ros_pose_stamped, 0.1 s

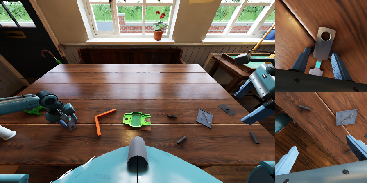R 300 -349 285, 0 0 -100, 87 -50 0, 110. L 391 404 12, 0 -1 -100, -64 76 -1, 47. Base. Head 0 43. Camera 112 0 524, 73 0 -68, 0 -100 0
right_pose: {position: {x: 0.2996, y: -0.3486, z: 0.2847}, orientation: {x: -0.865, y: -0.501, z: 0.000, w: 0.002}}
right_gripper: {position: 0.1100}
left_pose: {position: {x: 0.3911, y: 0.4044, z: 0.0123}, orientation: {x: -0.343, y: 0.939, z: -0.004, w: 0.001}}
left_gripper: {position: 0.0475}
base: {forward: 0.0000, left: 0.0000, turn_left: 0.000}
head: {pan: -0.001, tilt: 0.752}

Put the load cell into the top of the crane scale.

right_pose: {position: {x: 0.2998, y: -0.3485, z: 0.2843}, orientation: {x: -0.865, y: -0.501, z: 0.000, w: 0.002}}
left_pose: {position: {x: 0.3911, y: 0.4044, z: 0.0103}, orientation: {x: -0.339, y: 0.941, z: -0.004, w: 0.001}}
left_gripper: {position: 0.0075}
base: {forward: -0.0001, left: -0.0001, turn_left: 0.000}
